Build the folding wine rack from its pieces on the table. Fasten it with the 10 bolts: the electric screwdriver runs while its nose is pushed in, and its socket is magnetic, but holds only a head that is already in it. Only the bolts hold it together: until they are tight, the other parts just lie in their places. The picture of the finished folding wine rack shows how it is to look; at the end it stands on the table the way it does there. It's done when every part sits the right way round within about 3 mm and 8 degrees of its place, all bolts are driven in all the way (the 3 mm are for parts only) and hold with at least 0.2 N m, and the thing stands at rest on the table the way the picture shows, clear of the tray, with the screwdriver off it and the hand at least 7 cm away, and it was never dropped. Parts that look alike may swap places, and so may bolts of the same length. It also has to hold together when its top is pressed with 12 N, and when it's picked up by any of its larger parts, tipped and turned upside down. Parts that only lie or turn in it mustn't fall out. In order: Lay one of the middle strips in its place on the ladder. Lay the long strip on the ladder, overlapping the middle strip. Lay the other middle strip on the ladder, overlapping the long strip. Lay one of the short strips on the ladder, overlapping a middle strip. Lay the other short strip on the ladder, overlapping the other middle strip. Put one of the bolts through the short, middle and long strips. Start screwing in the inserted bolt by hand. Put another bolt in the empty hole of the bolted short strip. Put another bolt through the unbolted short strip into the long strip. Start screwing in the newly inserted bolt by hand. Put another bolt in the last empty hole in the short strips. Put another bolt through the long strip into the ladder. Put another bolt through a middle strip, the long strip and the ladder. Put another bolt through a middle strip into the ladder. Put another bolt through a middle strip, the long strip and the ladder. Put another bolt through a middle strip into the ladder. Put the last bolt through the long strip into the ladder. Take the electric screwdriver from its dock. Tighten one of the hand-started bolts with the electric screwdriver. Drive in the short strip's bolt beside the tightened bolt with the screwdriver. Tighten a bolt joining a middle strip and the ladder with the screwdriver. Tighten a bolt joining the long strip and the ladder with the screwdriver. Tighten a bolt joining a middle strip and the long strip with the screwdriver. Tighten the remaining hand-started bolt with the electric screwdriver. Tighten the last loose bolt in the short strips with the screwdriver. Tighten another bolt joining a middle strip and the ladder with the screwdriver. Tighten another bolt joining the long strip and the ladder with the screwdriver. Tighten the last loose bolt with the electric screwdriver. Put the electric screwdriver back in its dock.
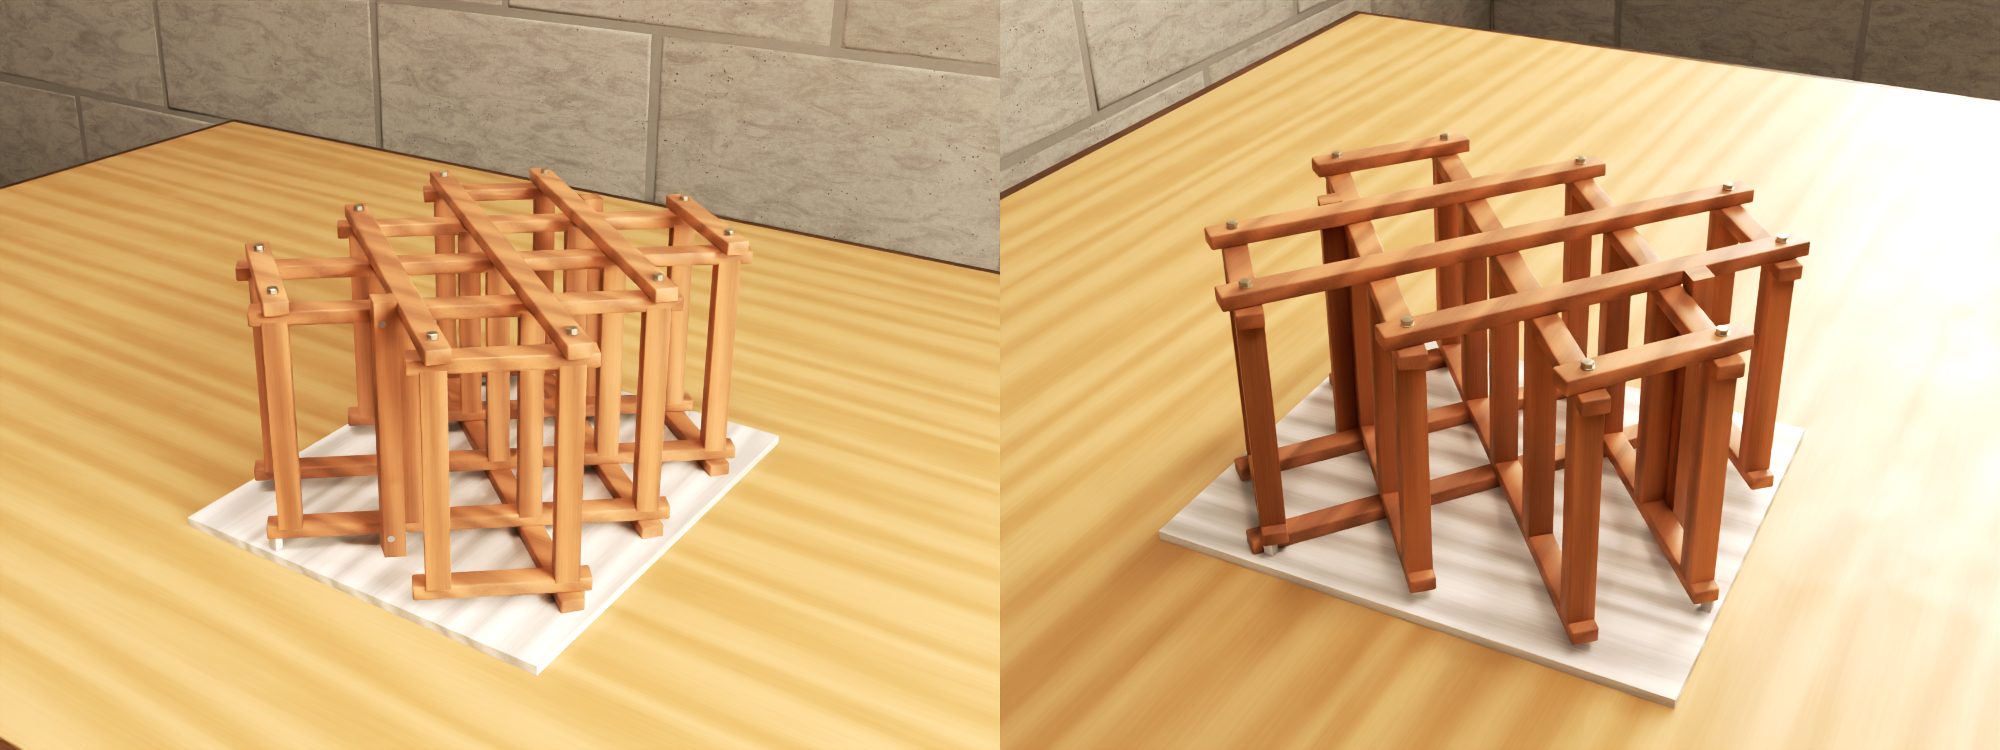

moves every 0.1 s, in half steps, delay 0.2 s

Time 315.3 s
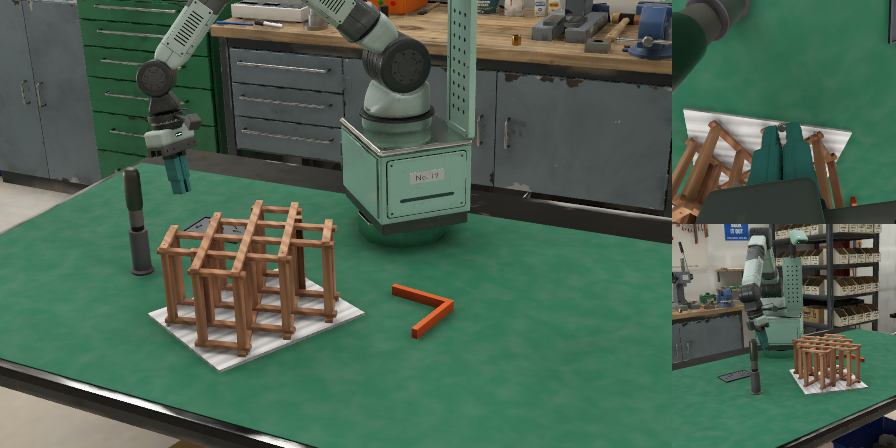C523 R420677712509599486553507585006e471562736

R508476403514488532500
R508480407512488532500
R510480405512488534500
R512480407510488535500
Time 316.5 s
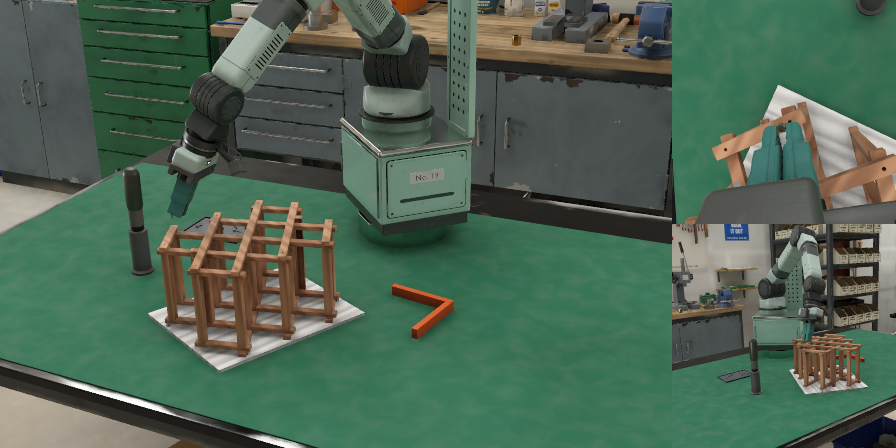C523 R424671670460592501530513594006e500565704

R500500500
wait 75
R500506500500496502500
R500514500500492502500
R500520502498494502500
R500518502498496502500
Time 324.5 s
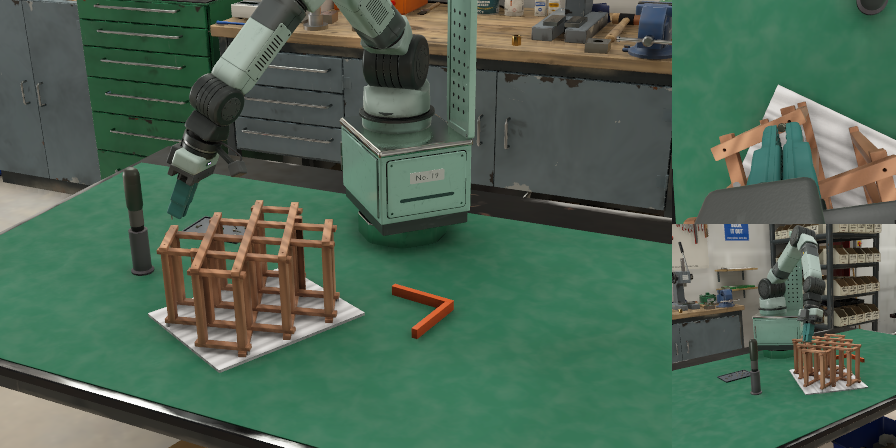C523 R424672671460591500529513595006e500566703

R500512500
hold
R500502500
hold
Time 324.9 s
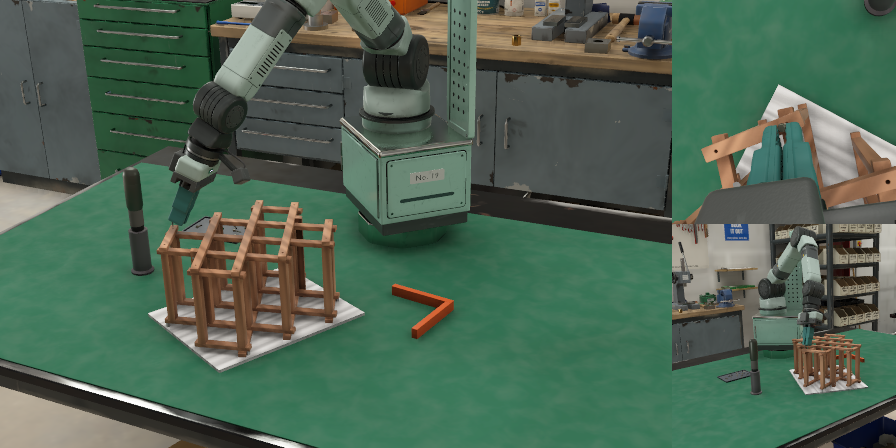C523 R424675671459591498526514596006e499566703

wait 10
R500502500
R500504500
R500508500
R500508500
R500508500
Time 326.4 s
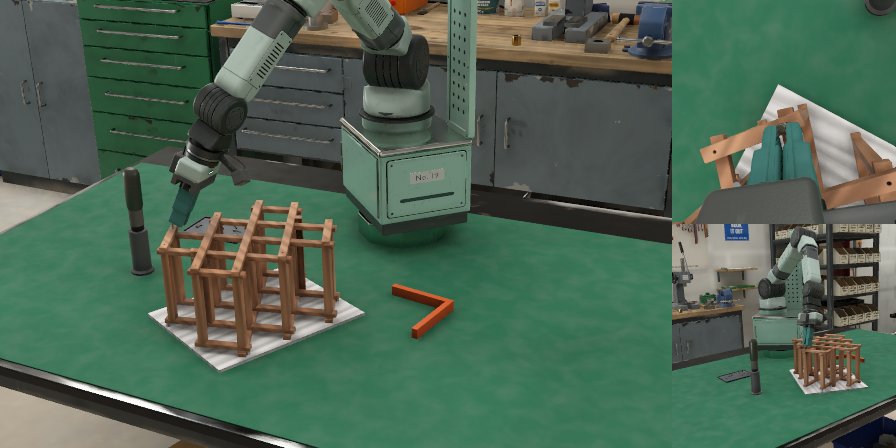C523 R424676671459591498526514596006e499567703

R500506500
R500506500
hold
hold
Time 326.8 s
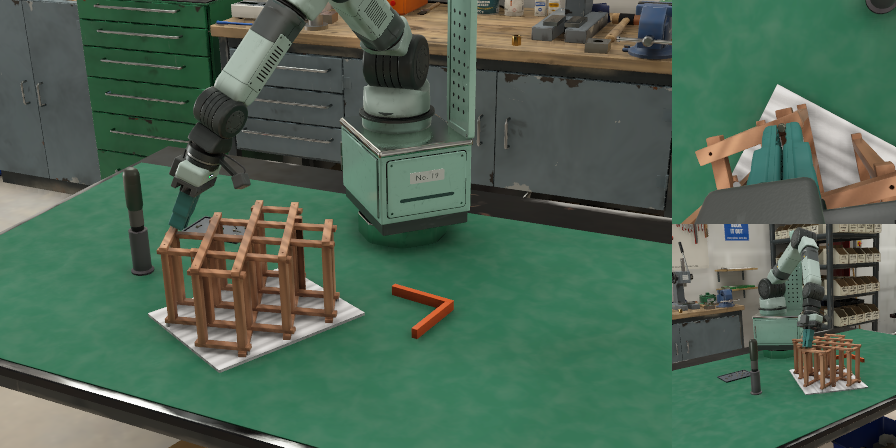C523 R424677671459591498526514596006e499568702

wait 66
R502500500498496502500
R502500500499494504500
hold
hold
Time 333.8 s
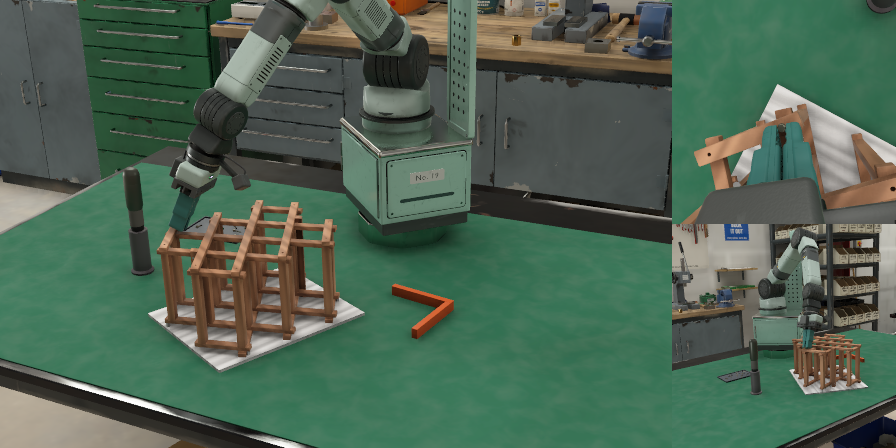C523 R424678671458591497524515596006e499567702

hold
hold
Re505502495
hold
hold
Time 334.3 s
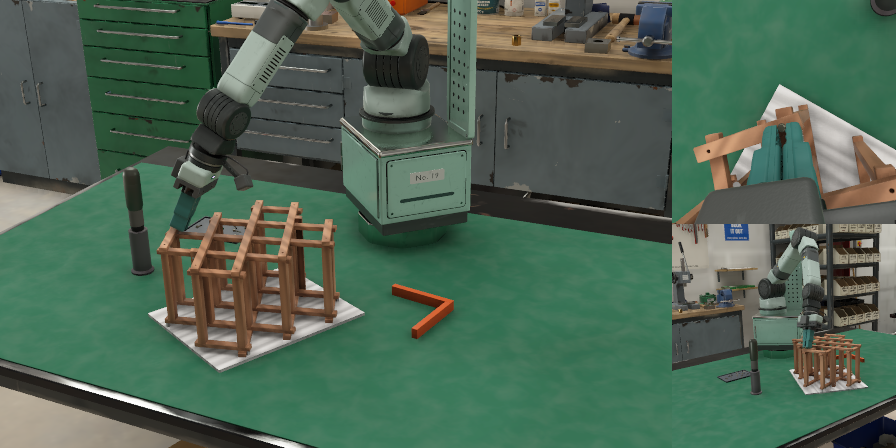C523 R424678671457590497523515596006e500568702

hold
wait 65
R500502500
hold
R500502500
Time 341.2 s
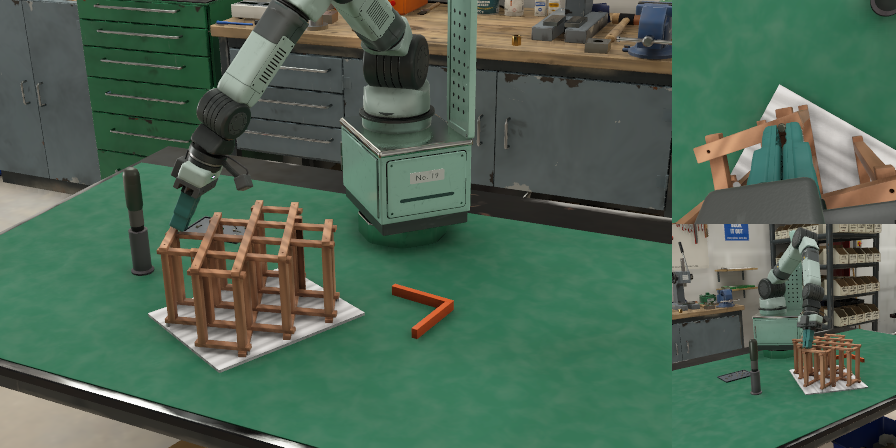C523 R424678671457590497523515596006e500568701

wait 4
R500500500500500500514
R500500500500500500510
hold
hold
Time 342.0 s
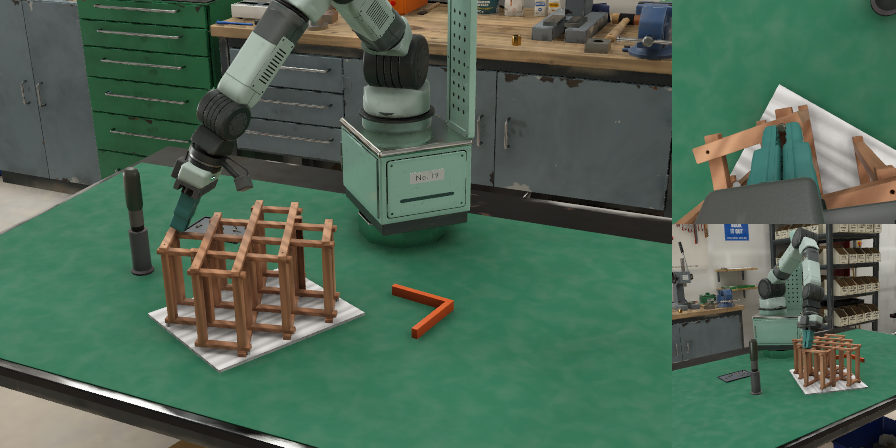C523 R424678671457590497523515596008e500568701

hold
hold
hold
hold
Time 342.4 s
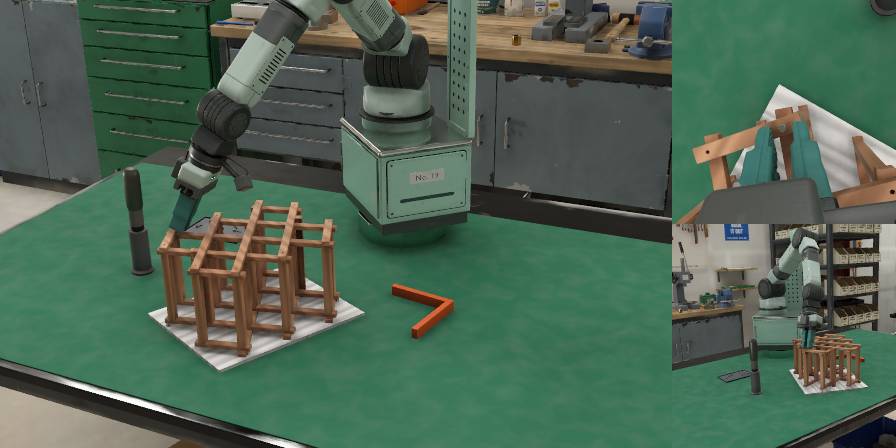C523 R424678671457590497523515596016e500568701

hold
hold
hold
hold
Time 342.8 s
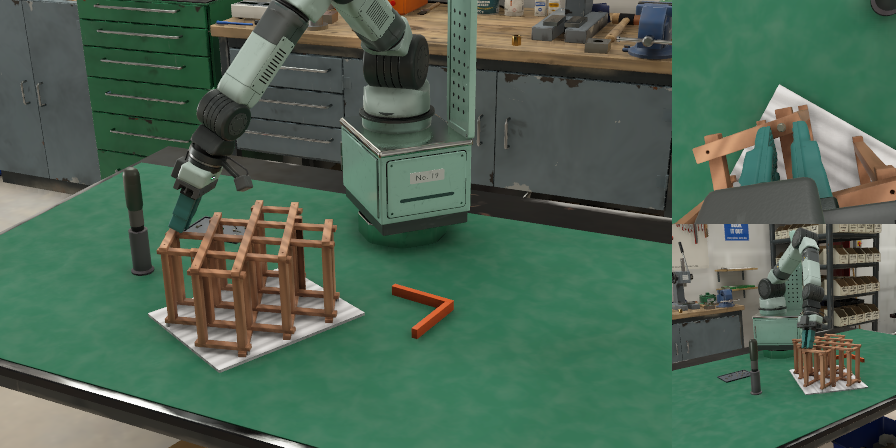C523 R424678671457590497523515596016e500568701

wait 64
R500500500499500496500
R500500500501500492500
R496500501502498486500
R496500501503498479500
R492500503502498473500
R494500501503498469500
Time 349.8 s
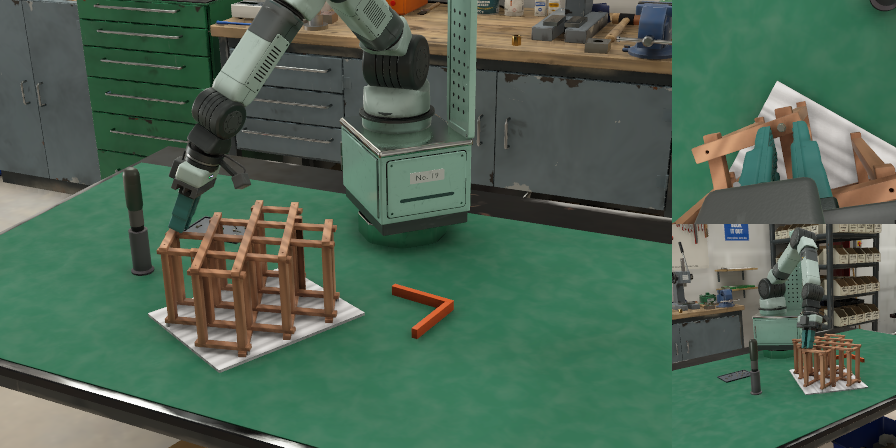C523 R424678671462592497523513596016e497568703

R494498503502498467500
R494496501502498467500
R494498501501498471500
R496498501501498480504
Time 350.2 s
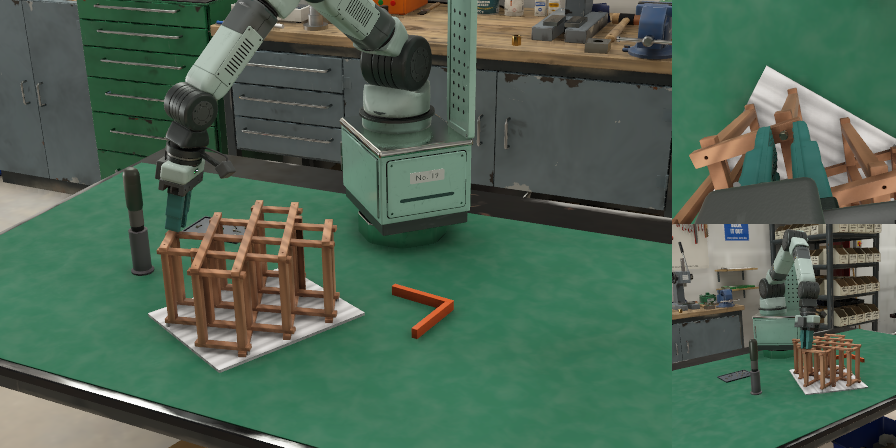C523 R423678671485599499524505597016e482571710

R498500502500500486500
R498500500501486492500
R500500500501448496497
R500500500500416500500
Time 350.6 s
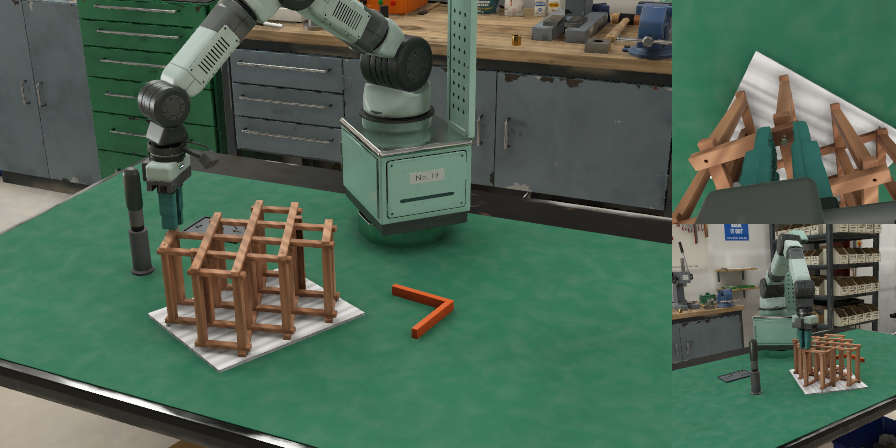C523 R422677671499600499523501597020e477574712

R500500500500402500500
R500500500500400500500
R500500500500398500500
R500500500500400500500
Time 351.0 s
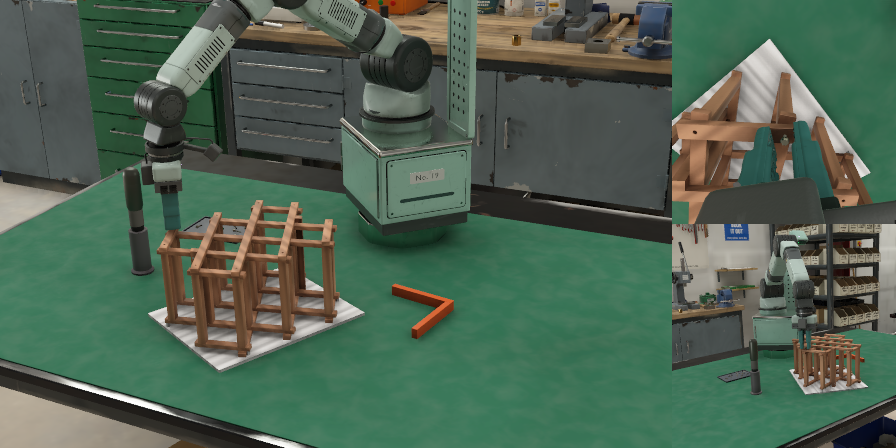C523 R422677671500600500465500594017e473574717

R500500500500400500500
R500500500500400500500
R500500500500402500500
R500500500500402500500
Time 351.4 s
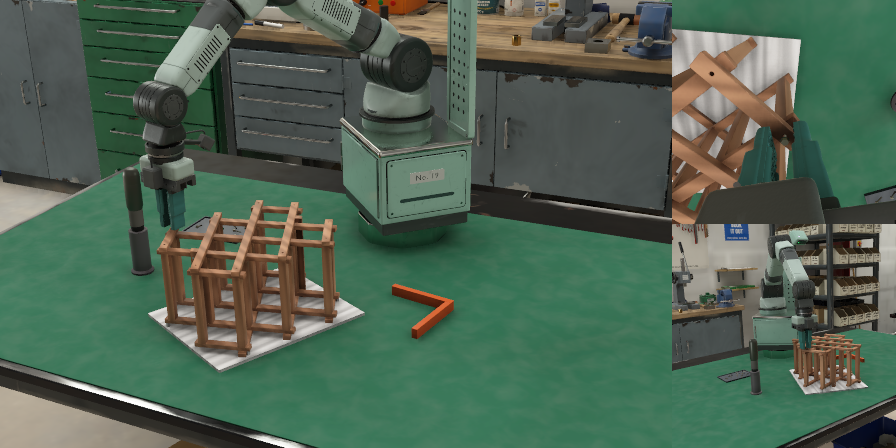C523 R422677671499600499411500547017e469574722

R498500500500400500500
R500500500500400500500
R500500500500402500500
R500500500500402500500
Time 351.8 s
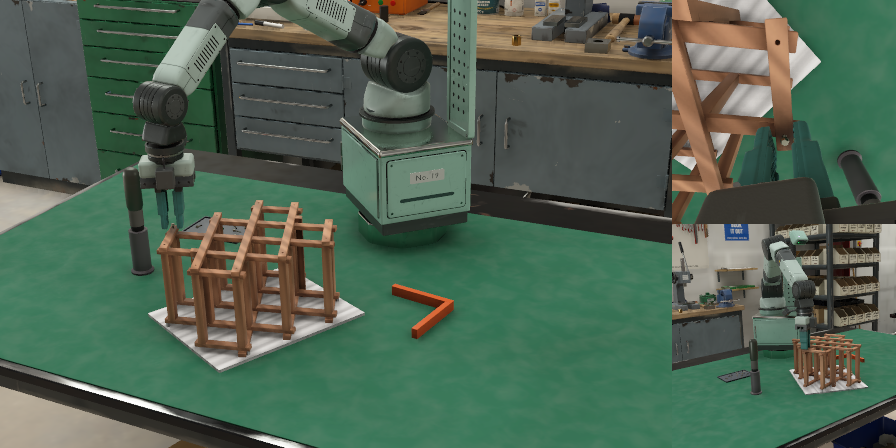C523 R422677671499600500403499477017e464576726

R500500500500400500500
R500500500500416500500
R500500500500452500500
hold
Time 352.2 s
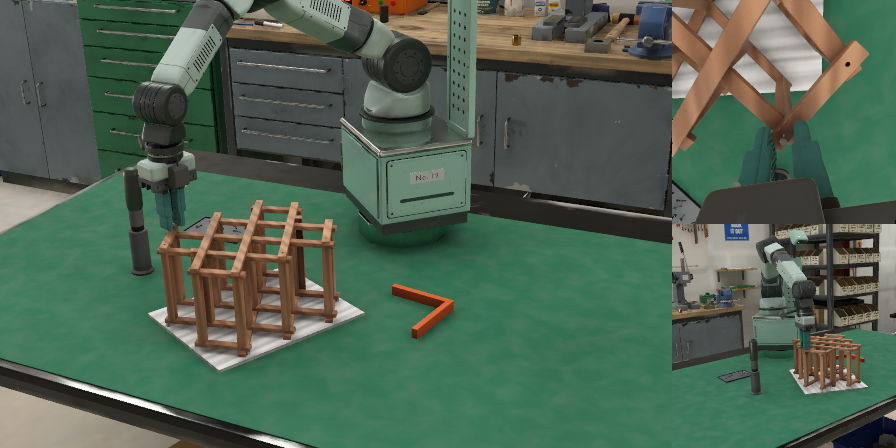C523 R422677671499600500441499419017e461578730

hold
hold
hold
hold
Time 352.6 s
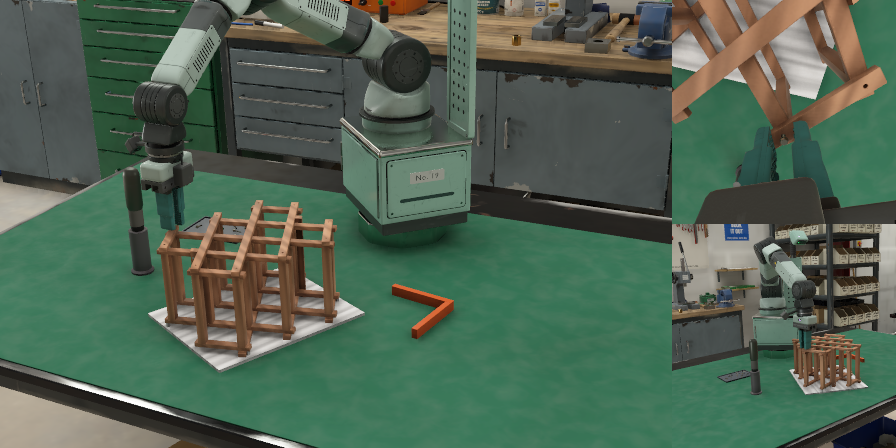C523 R422677671499600500452499412017e460578731

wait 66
R500500500500500500483
hold
hold
hold
hold
hold
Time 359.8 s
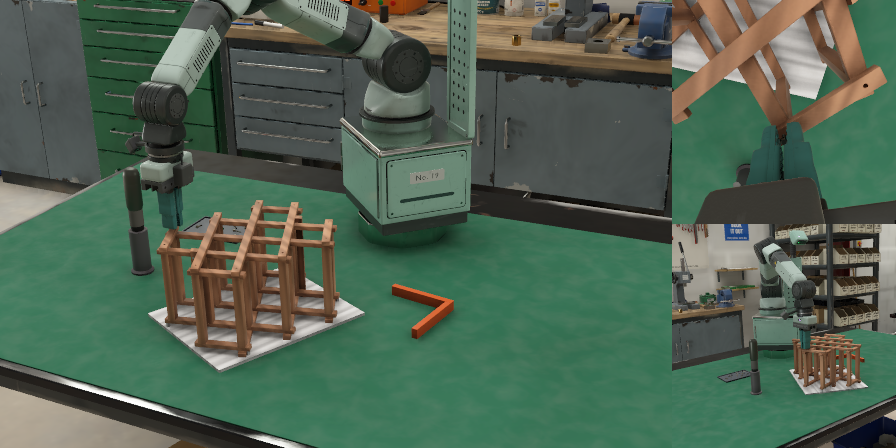C523 R422677671499600500452499412006e460578731

hold
R500504500
R500504500500520500500
R500504500500558500500
R500504500500586500500
R500504500500600500500
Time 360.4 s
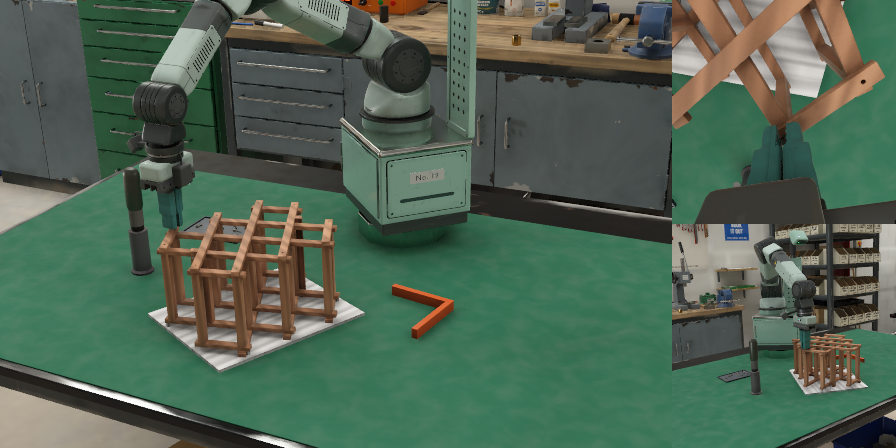C523 R422677671499600500444499417006e461578730

R500504500500602500500
R500504500500600500500
R500504500500600500500
R500504500500600500500
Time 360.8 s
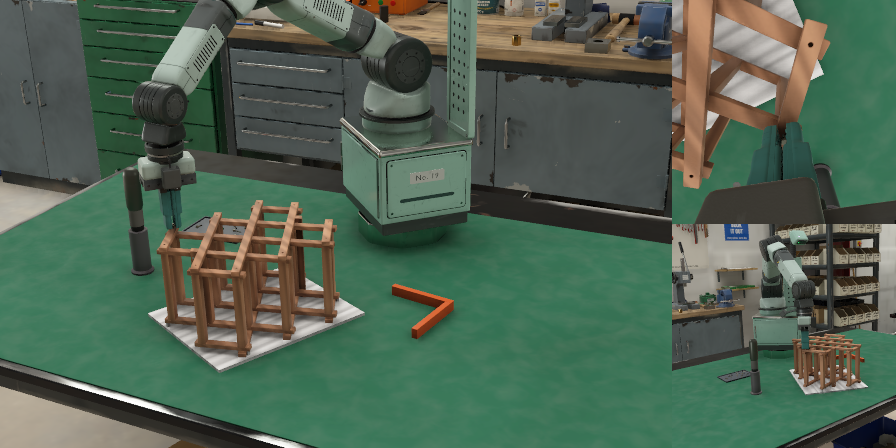C523 R422677671500600499404500473006e464576726

R500504498500598500500
R500504498500598500500
R500504498500598502500
R500504498500600502500
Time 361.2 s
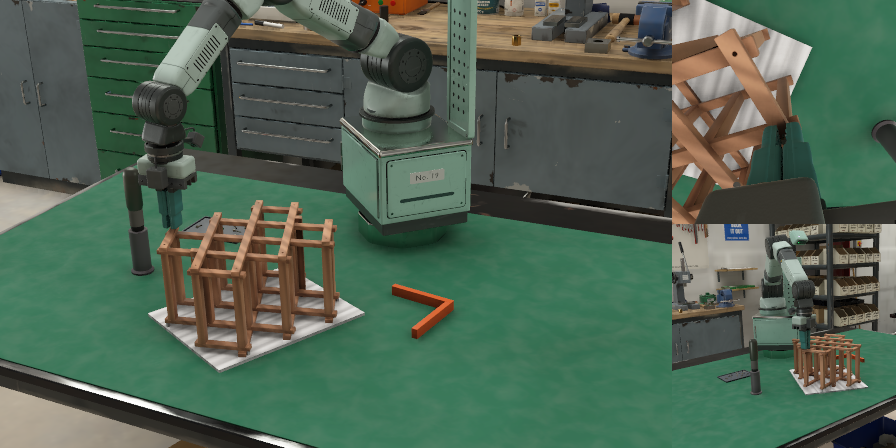C523 R422677671500600499414500551006e469574721

R500504498500600500500
R500504498500600500500
R500504498500600502500
R500504498498600502500
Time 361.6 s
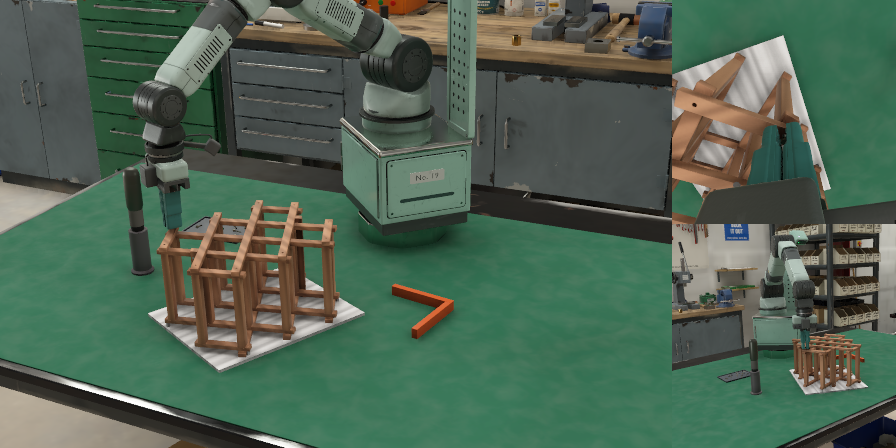C523 R422677671500600500467500594006e473574716

R500504498498600500500
R498504500500600500500
R498504500500602502500
R498504500500600502500
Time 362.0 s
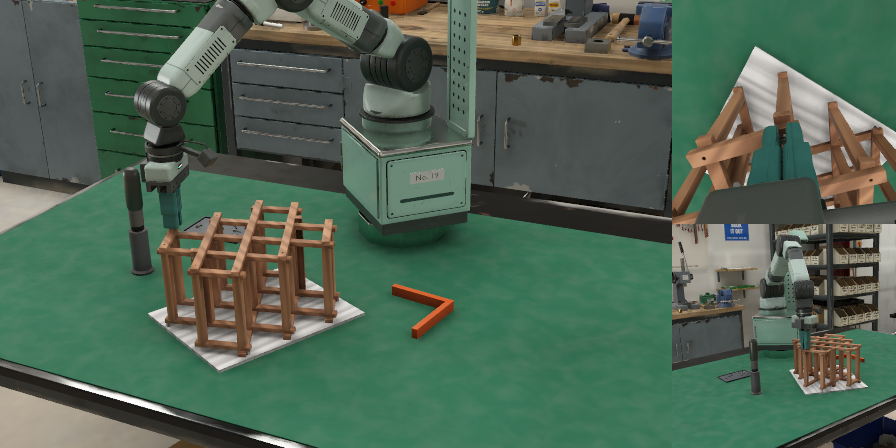C523 R422677671500600500537500593006e477575711

R498504500500598502500
R498504500500598502500
R498504500500602502500
R498504500500602500500
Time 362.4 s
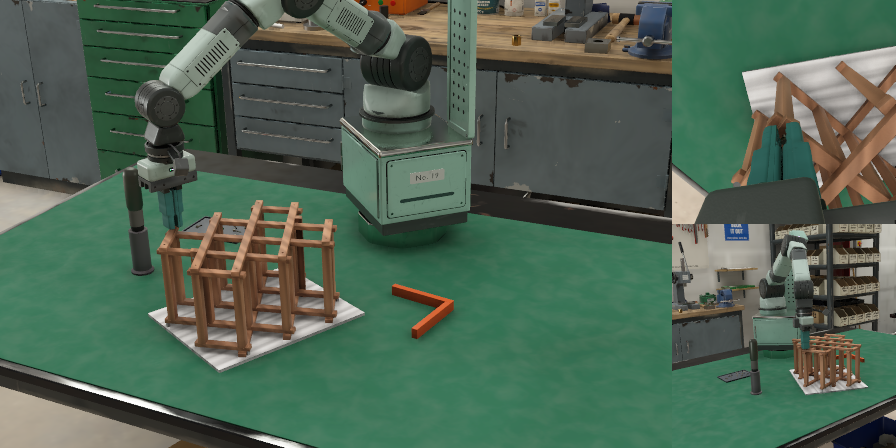C523 R422677671500600500584500554006e481575707

R498504500500600500500
R498502500500586502500
R498500500500552502500
R498500500500520502514
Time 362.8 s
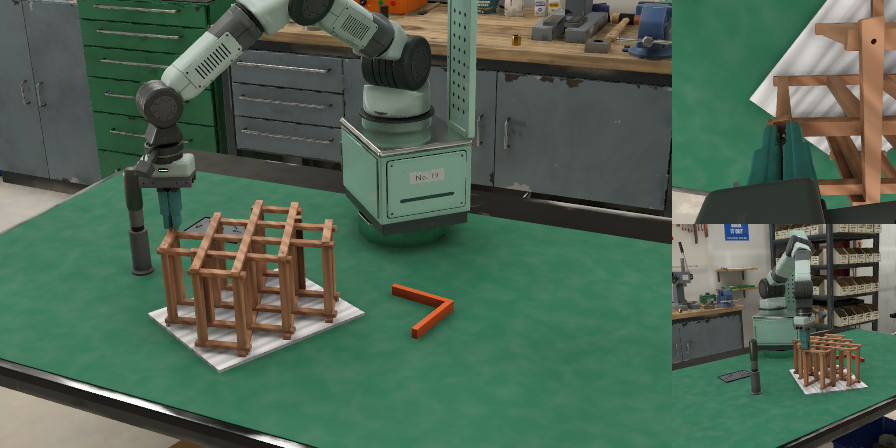C523 R422677671500600499599500486006e484577703

R498500500500504502508
hold
R498500500500498500500
R500500500500486500500
